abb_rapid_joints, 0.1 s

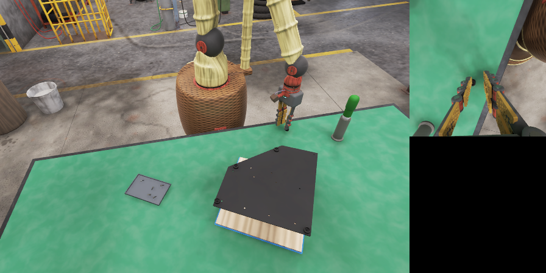R joints -42 -5 52 107 -1 26 -65, 324 264 36, 1 0 -100, -96 -29 0, 28. Torso joints 153. Base. Camera 1067 -198 776, -71 10 -70, 20 98 -6
MoveAbsJ [-41.8,-4.8,52.0,106.8,-0.7,26.3,-64.6], vmax, fine, tool0;
g_MoveTo 27.8;
Set_torso [153.3];
Set_base [0.0,0.0,0.0];

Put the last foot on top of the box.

MoveAbsJ [-42.3,-3.1,51.6,104.9,-0.6,27.0,-64.3], vmax, fine, tool0;
g_MoveTo 28.3;
Set_base [0.0,-0.2,0.0];
